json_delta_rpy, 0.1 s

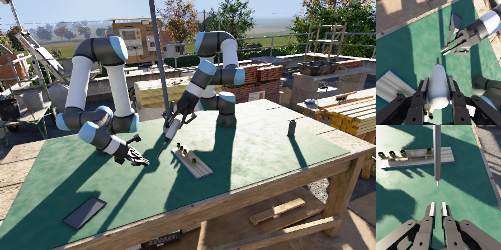R 489 -255 125, 0 69 -72, 100 0 0, 10. L 486 -87 284, 1 -58 -82, -56 -68 47, 32. Camera 1313 -317 676, -85 29 -43, 35 94 -5

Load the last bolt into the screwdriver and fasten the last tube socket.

{"right": {"position": {"x": 0.0, "y": 0.1, "z": 0.0}}, "left": {"position": {"x": -2.3, "y": 7.4, "z": 0.8}, "rotation": {"roll": 2.4, "pitch": 1.4, "yaw": 2.4}, "grip": 0.26}}
